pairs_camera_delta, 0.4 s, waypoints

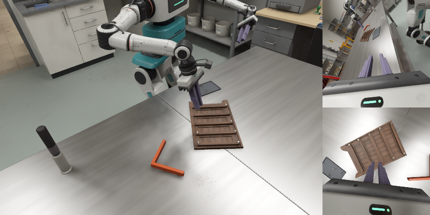R 161 -12 924, 31 76 57, -56 63 -54, 14. L 516 -437 1368, -39 86 -34, -48 13 87, 27. Base. Camera 703, -8 -77 -64

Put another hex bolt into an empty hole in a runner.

R: position x=+27 y=-94 z=+118 rotation rx=-9.7 ry=+18.6 rz=+16.3 | L: position x=+0 y=+0 z=+0 rotation rx=+0.1 ry=+0.0 rz=+0.0
